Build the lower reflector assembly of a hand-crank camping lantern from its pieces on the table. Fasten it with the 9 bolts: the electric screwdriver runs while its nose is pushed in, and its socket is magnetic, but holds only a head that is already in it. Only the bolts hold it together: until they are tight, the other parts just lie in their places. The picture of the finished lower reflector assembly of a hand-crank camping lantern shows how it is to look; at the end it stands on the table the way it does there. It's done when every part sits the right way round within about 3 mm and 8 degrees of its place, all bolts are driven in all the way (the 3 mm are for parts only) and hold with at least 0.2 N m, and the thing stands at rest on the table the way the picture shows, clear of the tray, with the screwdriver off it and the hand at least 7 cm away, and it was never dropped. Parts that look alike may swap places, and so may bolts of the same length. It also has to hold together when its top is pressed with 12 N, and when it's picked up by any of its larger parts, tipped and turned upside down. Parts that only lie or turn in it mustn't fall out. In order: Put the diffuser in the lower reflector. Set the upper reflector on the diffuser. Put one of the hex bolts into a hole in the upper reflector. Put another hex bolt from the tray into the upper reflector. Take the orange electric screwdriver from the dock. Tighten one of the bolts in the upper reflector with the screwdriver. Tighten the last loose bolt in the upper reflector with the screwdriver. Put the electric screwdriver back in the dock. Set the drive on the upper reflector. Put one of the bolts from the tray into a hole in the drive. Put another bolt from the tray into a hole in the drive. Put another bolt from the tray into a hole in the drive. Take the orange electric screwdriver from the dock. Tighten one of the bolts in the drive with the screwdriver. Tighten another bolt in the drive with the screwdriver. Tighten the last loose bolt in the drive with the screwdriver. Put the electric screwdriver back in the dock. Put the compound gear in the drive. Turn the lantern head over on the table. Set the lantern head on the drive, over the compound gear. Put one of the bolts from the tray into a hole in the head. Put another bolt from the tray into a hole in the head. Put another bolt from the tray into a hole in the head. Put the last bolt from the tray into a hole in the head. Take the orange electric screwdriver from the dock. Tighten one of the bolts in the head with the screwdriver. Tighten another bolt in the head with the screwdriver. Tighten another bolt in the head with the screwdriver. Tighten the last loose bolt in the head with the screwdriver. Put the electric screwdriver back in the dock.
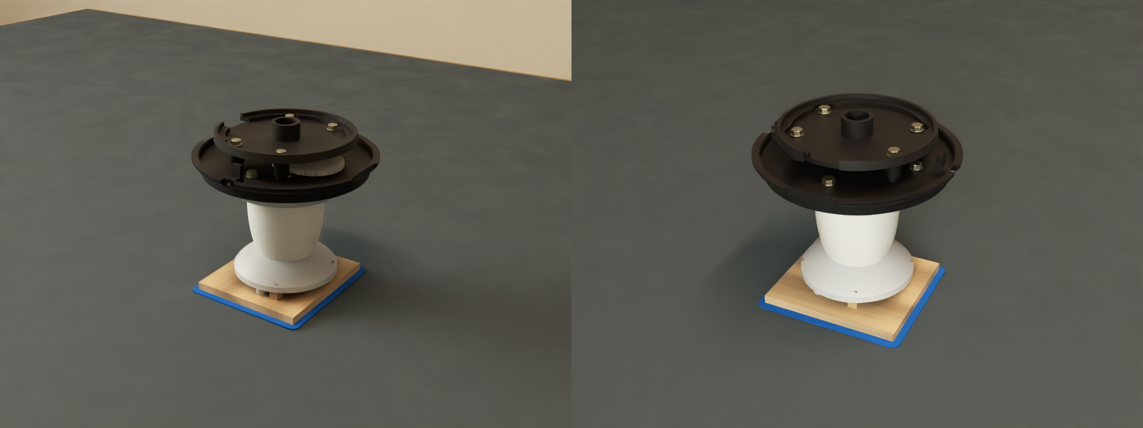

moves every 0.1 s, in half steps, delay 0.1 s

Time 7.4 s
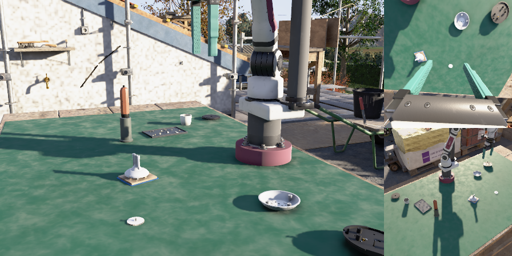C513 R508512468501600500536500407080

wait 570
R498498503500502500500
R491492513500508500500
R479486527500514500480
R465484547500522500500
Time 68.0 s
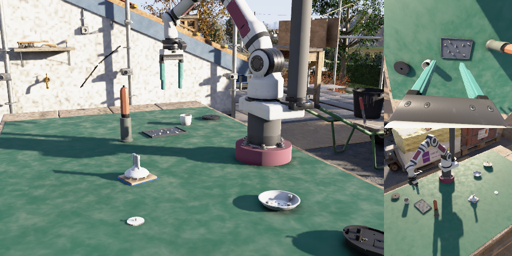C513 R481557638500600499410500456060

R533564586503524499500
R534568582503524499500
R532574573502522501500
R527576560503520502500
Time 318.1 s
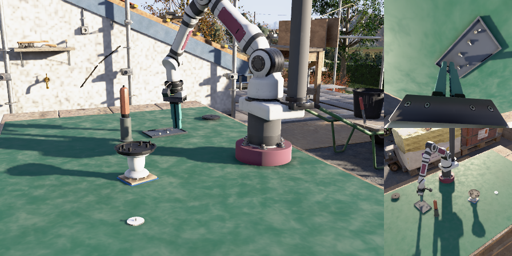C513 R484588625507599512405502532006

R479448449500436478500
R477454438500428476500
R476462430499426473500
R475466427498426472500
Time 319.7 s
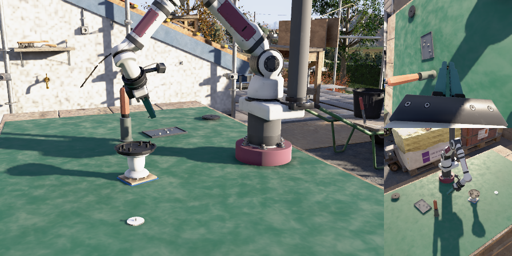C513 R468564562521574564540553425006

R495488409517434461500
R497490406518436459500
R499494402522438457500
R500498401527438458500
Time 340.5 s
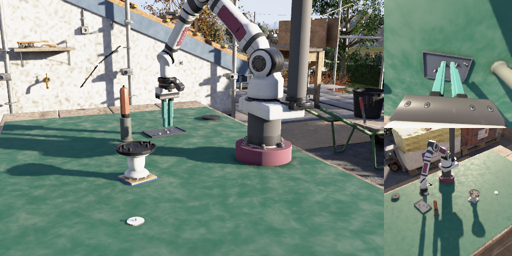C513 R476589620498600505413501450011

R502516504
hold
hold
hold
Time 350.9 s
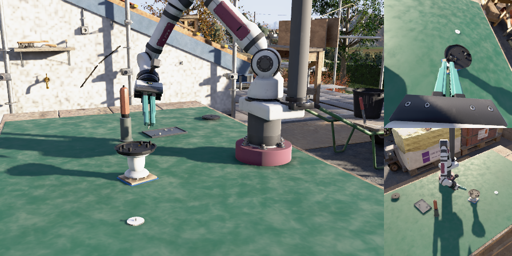C513 R470563519513556418404486476006

R495518409464506475500
R497524427468508476500
R497526452476508481500
R497522473486506488500
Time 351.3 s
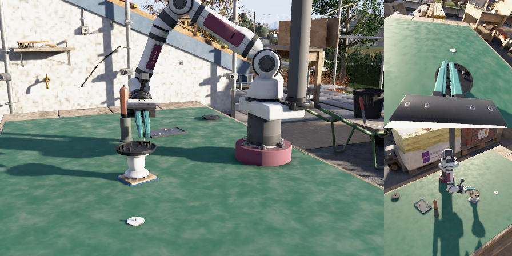C513 R470566502518532407402499481006

R498514489495504494500
R501508496
hold
R500502500
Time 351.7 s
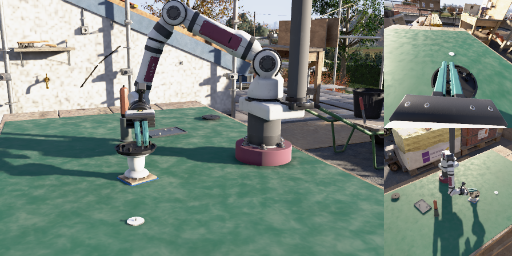C513 R469569499517527405401502483006

hold
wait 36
R500500500499500497500
R497500501499500494500
R497500501499502494500
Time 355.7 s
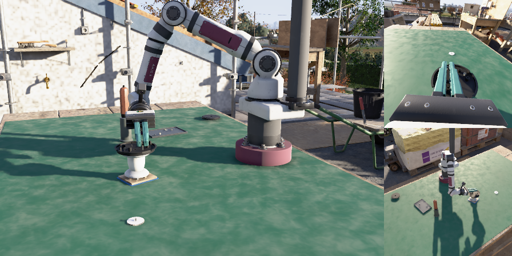C513 R469569499517527405401503483006

hold
R500502500
R500506500
R500506500
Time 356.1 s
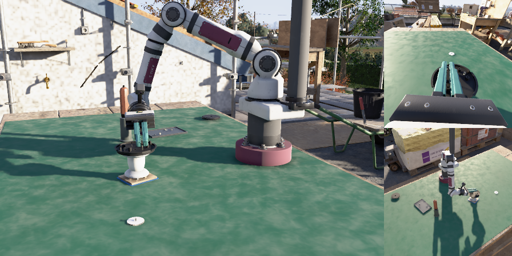C513 R469570499517526405401505484006

R500504500
hold
R500502500
hold
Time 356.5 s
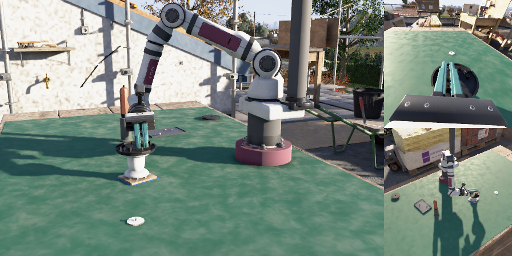C513 R469571499517526405401505484006

hold
hold
hold
hold
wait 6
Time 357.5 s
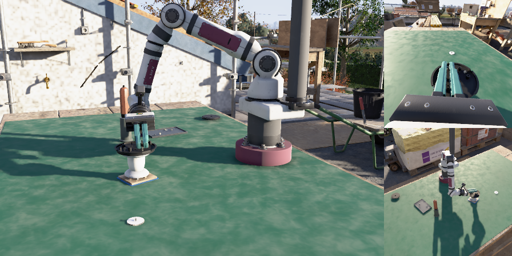C513 R469571499517526405401505484006

hold
hold
hold
hold
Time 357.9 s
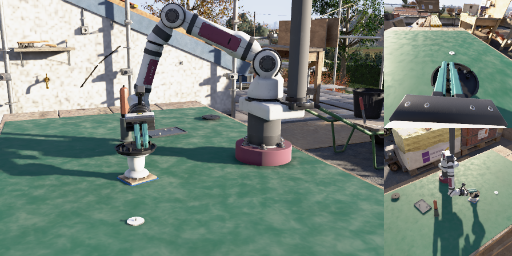C513 R469571499517526405401505484006

hold
hold
hold
hold
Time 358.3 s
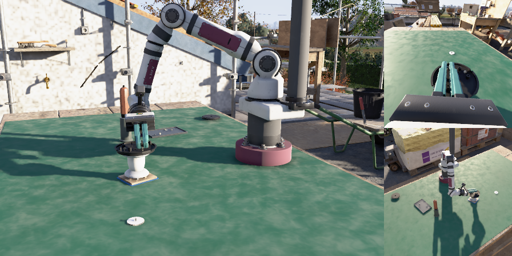C513 R469571499517526405401505484006

hold
hold
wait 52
R500502500
R500504500498500499514
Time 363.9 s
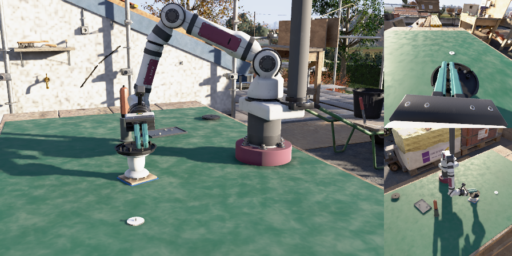C513 R469571499517526405401505484006

R500502500498500499504
hold
hold
hold
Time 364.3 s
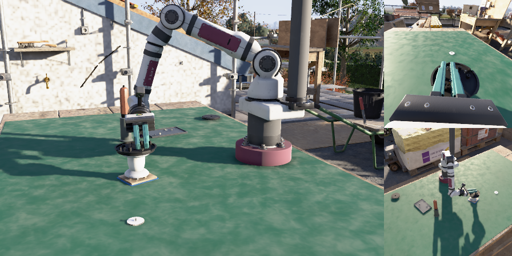C513 R469571499517526405401505484010

R502496501
R501490503
R501480506502500501500
R503466509
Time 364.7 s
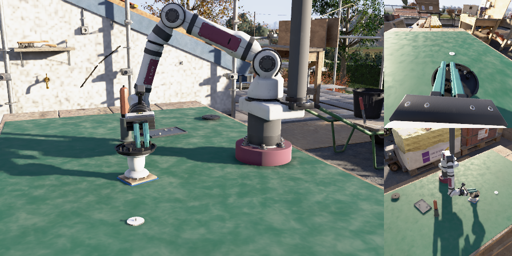C513 R469569500517526405401505484010

R511452520503500502500
R519440532505498506534
R523434552511496512500
R518434569516496516500
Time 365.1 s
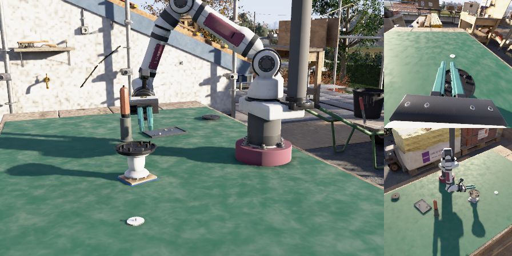C513 R472557507515532406401501484020

R513440584521494522500
R504446593528490526500
R497454600533488530500
R490460602537486531500
